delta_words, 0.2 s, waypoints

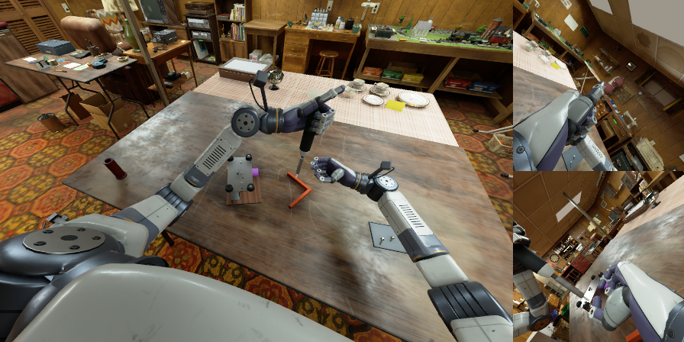R 190 466 393, -98 5 -21, -21 -3 98, 7, tips 17 32 106, 18 63 107, 6 44 74, -10 40 65, -22 39 58. L 193 239 343, 80 4 -60, -60 4 -80, 0, tips 65 -95 80, 23 -36 62, 5 -31 62, -11 -29 61, -28 -40 72. Base. Head 22 49. Camera 652, 0 76 65, 100 0 0

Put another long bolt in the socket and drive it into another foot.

R left 13 away 5 tipaway 3 ccw 6 tipright 8 open 1t500500500i500500500m500500500r500500500l500500500 L left 40 down 1 away 1 tipaway 0t500500500i500497497m500495494r500496495l500500498 B500500500 E499500
